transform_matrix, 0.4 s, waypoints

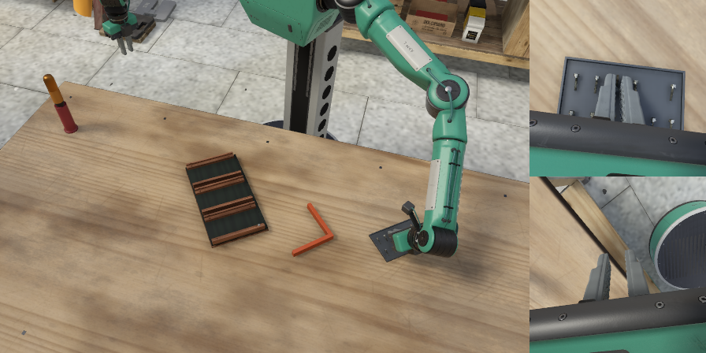R 431 -440 160, 0 0 -100, -100 5 0, 18. L 407 674 19, -32 -55 -77, -87 50 0, 7. Base. Camera 1186 827 1122, -49 -40 -77, -64 77 0
right matrix: -0.051 -0.999 0.001 0.431 -0.999 0.051 -0.004 -0.440 0.003 -0.001 -1.000 0.160; gripper: 0.018
left matrix: -0.385 -0.867 -0.317 0.407 -0.670 0.499 -0.549 0.674 0.634 0.001 -0.773 0.019; gripper: 0.007
base: 0.000 0.000 0.000

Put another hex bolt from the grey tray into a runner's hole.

right matrix: -0.051 -0.999 0.000 0.431 -0.999 0.051 -0.004 -0.440 0.004 -0.001 -1.000 0.160
left matrix: -0.385 -0.867 -0.318 0.408 -0.670 0.499 -0.549 0.672 0.635 0.002 -0.773 0.017; gripper: 0.004
